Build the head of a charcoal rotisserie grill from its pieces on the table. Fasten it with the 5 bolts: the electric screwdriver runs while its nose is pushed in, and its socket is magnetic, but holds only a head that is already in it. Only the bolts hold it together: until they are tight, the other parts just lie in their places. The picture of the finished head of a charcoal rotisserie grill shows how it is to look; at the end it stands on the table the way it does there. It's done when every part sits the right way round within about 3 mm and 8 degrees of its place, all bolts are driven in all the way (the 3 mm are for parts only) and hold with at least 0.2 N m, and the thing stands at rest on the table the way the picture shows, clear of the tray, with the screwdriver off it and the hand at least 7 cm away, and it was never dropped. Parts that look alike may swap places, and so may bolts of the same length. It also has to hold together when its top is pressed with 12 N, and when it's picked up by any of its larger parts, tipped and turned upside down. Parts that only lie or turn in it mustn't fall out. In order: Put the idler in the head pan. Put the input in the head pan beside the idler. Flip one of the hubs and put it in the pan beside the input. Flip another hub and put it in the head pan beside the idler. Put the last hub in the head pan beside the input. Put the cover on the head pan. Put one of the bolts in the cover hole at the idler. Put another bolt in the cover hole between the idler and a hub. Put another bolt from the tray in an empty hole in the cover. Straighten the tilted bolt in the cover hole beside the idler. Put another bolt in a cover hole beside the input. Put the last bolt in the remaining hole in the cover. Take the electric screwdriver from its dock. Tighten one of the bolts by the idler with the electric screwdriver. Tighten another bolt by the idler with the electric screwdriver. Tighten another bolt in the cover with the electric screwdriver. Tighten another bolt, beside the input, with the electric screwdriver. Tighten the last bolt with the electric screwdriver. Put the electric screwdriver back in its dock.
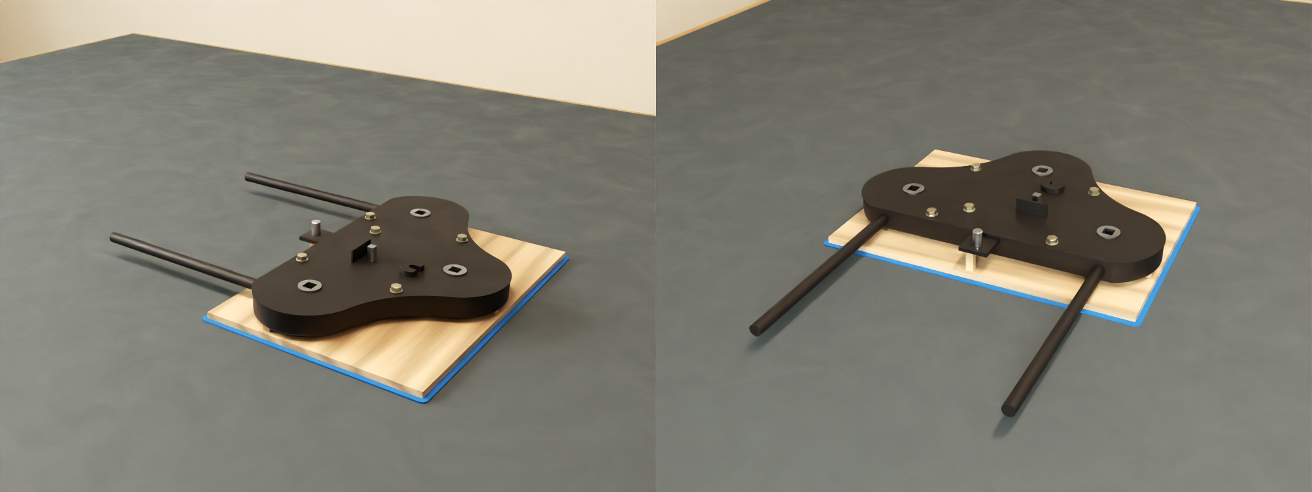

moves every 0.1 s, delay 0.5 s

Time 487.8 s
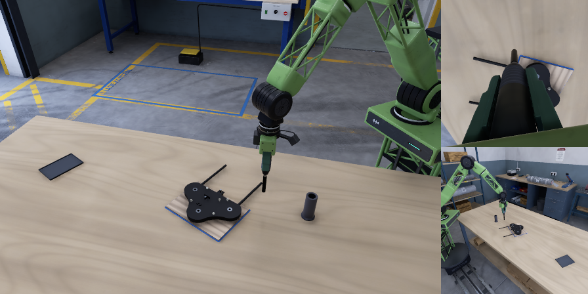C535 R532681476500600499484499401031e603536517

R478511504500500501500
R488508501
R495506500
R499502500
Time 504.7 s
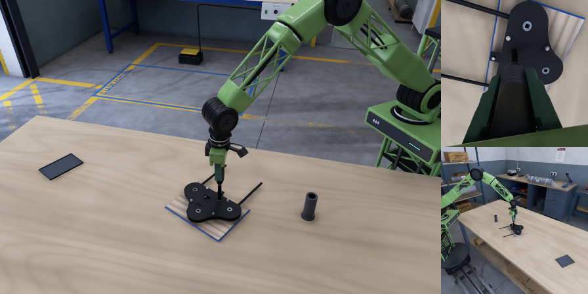C535 R497695481499600500484500401030e579559518

R500506500
R500506501
R500506501
R500506501
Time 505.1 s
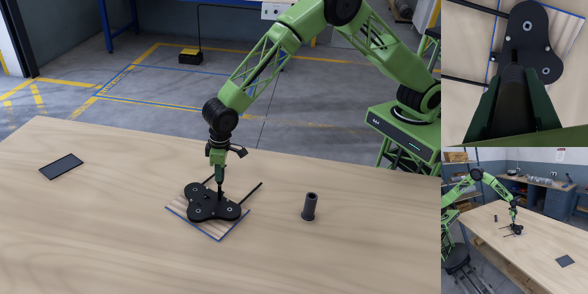C535 R497696481499600500484500401030e578559518

R500507500
hold
hold
R500507501
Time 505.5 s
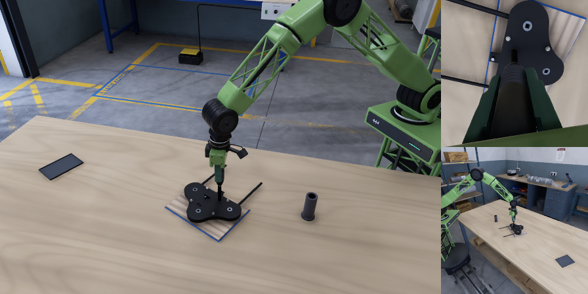C535 R497697481499600500484500401030e578559518

hold
hold
hold
R500507501
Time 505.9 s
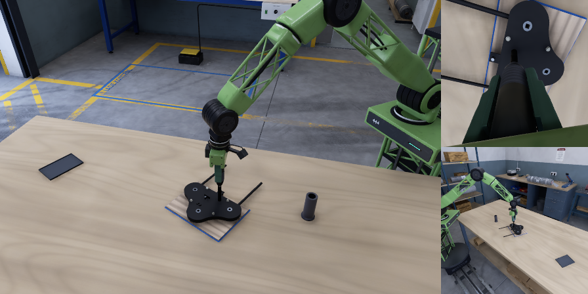C535 R497697481499600500484500401030e578560518

hold
R500507500
R500507500
hold
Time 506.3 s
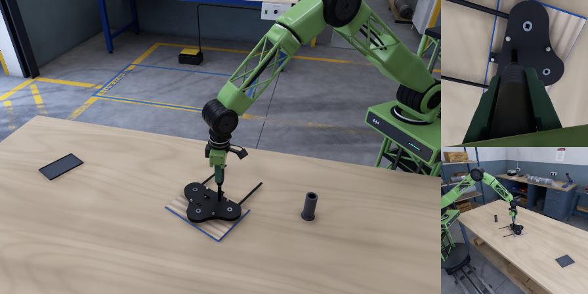C535 R497697481499600500484500401030e578560518

R500507501
hold
hold
hold
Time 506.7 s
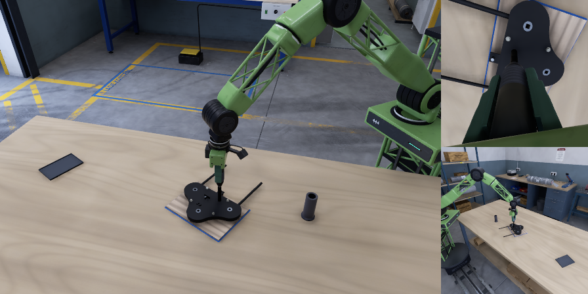C535 R497697481499600500484500401030e578560518

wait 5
R500506500
R500505500
R500502501
R500499501
R500498501
R500496501
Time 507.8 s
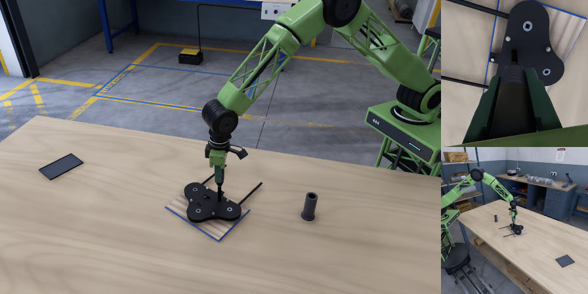C535 R497697481499600500484500401030e578560518

R500492500
R499489497
R496490491
R491493483
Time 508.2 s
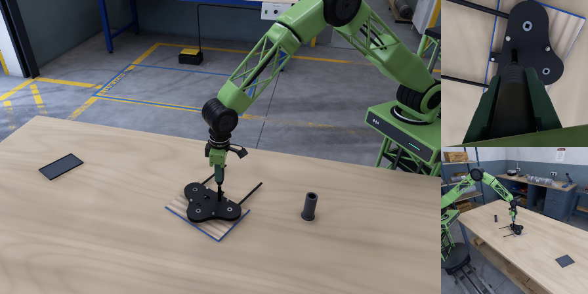C535 R497696481499600500484500401030e578559518

R488496475500500501500
R486500472
R487501474
R490501481
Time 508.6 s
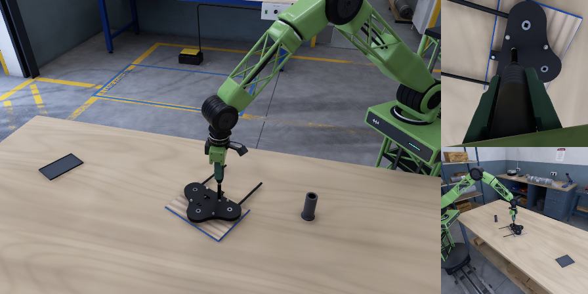C535 R496693480499600500484500401030e579558518

R494502489
R497501495
hold
hold
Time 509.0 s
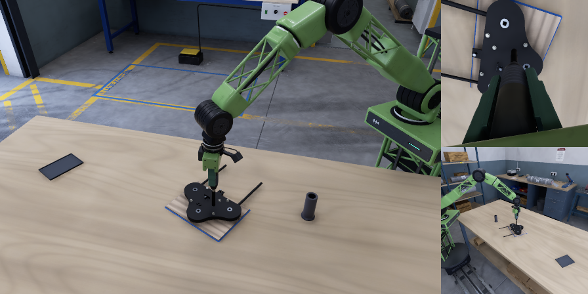C535 R491692469498600501484500401030e578563513

hold
hold
hold
hold
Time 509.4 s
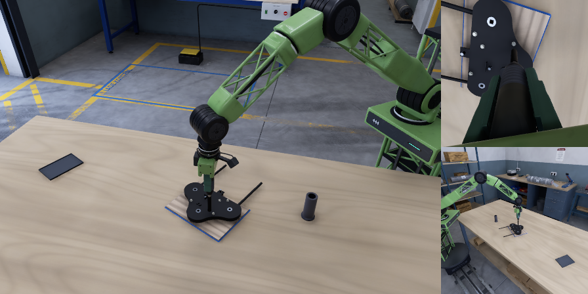C535 R488693465498600500484500401030e576567509

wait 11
R501499499
R503499499
R505499499
R506499499
R505499499
R504498499
hold
hold
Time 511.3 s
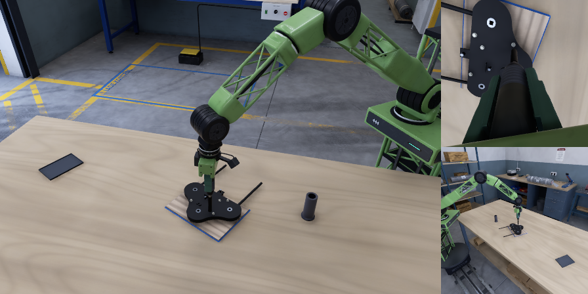C535 R489693465498600500484500401030e577567509

R500500500
R500500500499500500500
hold
hold
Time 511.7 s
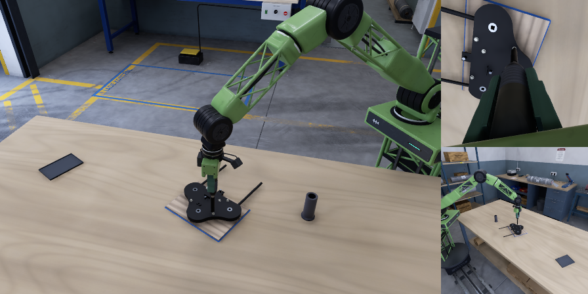C535 R491693464498600500484500401030e578565509

hold
hold
R501500500
R501503500
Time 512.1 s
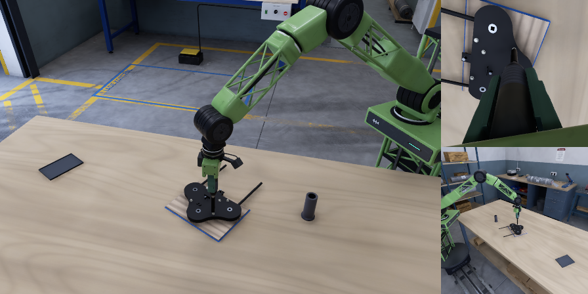C535 R491693464498600500484500401030e578565509

R501505500
R500506500
R500506500
R500507500
hold
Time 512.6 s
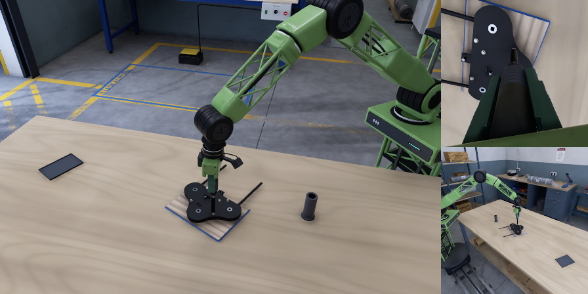C535 R492693464498600500484499401030e578565509

R500505500
R500504500500500500500
R500505500
R500506500
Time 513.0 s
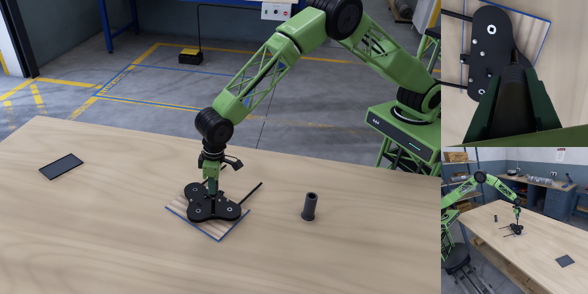C535 R492695464498600499484499401030e577566509

hold
R500506501
hold
R500506500
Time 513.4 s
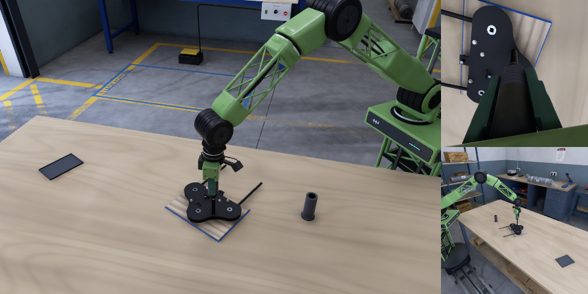C535 R492696464498600500484499401030e577567508

hold
R500506500
R500507500
hold
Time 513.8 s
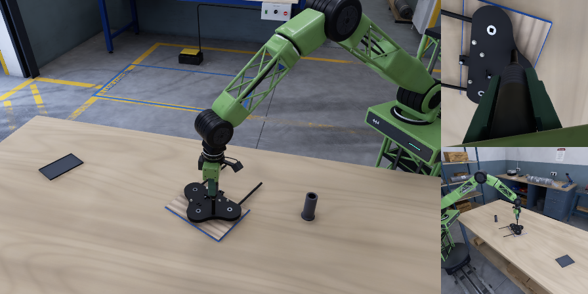C535 R492696464498600499484499401030e577567509

hold
R500507501
hold
R500507500
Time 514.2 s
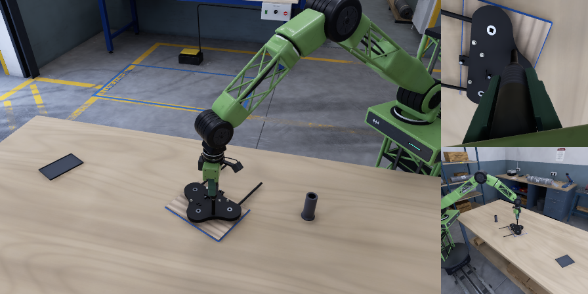C535 R492697464498600500484499401030e577567508

hold
R500507500
hold
hold
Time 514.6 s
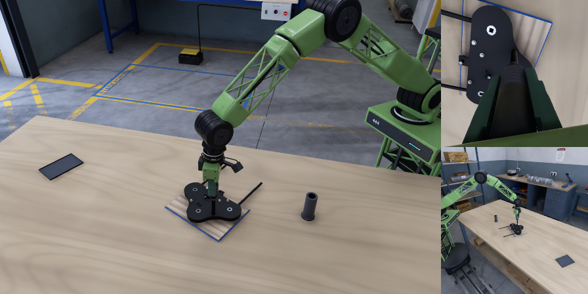C535 R492697464498600499484499401030e577567508

R500507500
hold
R500508501
hold
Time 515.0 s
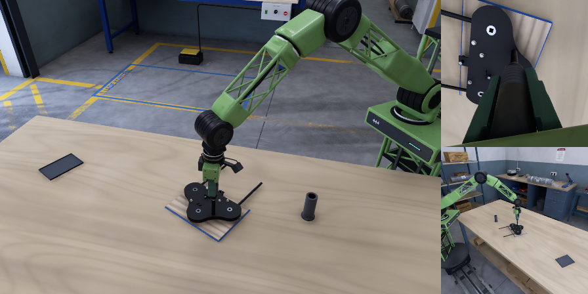C535 R492697464498600500484499401030e577568508

hold
R500508500
hold
hold
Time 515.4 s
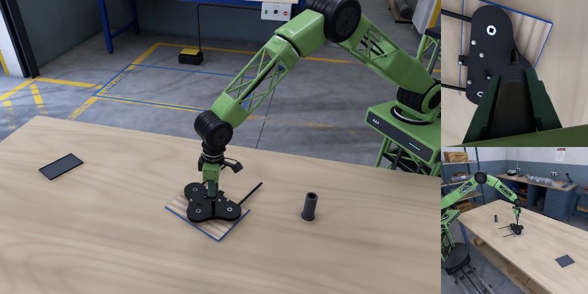C535 R492697464498600500484499401030e576568508

hold
hold
hold
hold
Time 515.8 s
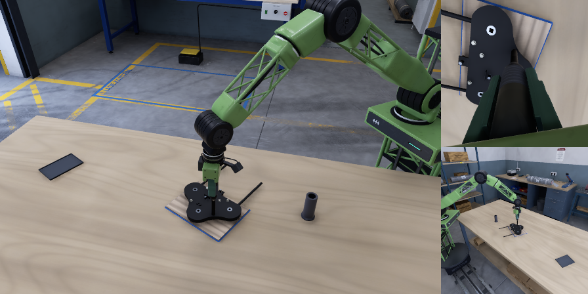C535 R492697464498600499484499401030e576568508

R500507500
R500506500
R500503500
R500501501
R500498501
R500496500
R499494500
R498489502
R492488506
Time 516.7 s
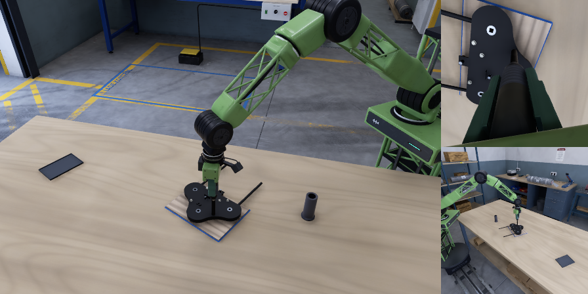C535 R492697464498600500484499401030e577567509

R484491511
R476496516
R471498520
R470500522
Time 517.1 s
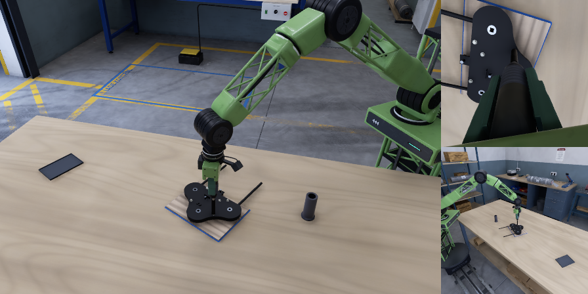C535 R492695464499600500484500401030e577567509

R471501521
R474500519
R477501516500500500500
R485502511
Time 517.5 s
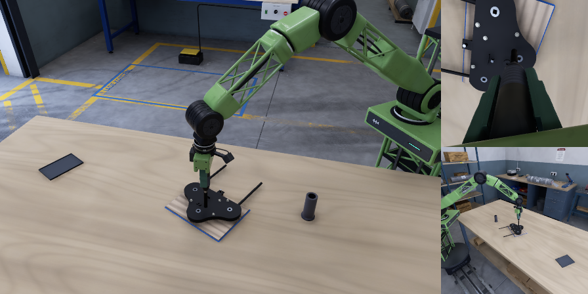C535 R483692470498600500484499401030e575568512

R493502505
hold
R499500500
hold
